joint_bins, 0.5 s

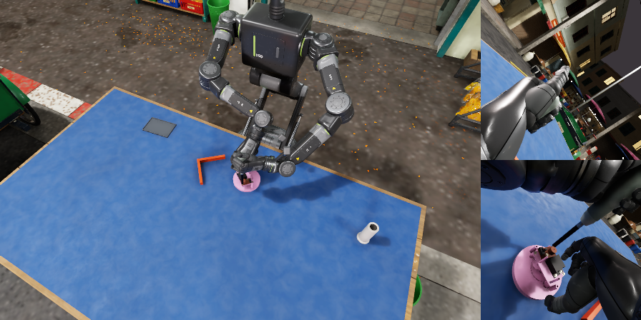R joints 84 -8 -101 70 38 -82 93, 551 122 67, 13 -8 -99, 99 -10 14, 47, tips 15 4 123, 15 89 124, 6 43 74, -10 40 66, -21 39 59. L joints 85 34 -113 63 55 55 129, 619 85 246, -18 -96 23, -98 15 -12, 0, tips 67 -94 79, 22 -42 83, 5 -33 72, -11 -31 69, -28 -42 72. Torso joints 253. Base. Camera 1176 413 1065, -52 -27 -81, -45 89 -1

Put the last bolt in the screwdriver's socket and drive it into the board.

128 128 128 128 128 128 128 124 128 128 128 128 128 128 128 128 128 128 128 128 128 128 128 128 129 128 128 128 128 129 0 128 128 128 128 128 128 128 128 128 128 128 128 128 128 128 128 128 128 128
